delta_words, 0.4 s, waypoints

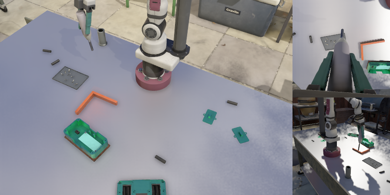R -267 682 942, -19 97 -16, 70 2 -71, 37. Camera 936, -1 77 64, 100 1 0

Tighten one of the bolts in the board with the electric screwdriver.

R right 8 down 4 near 148 ccw 21 tipright 2 close 10
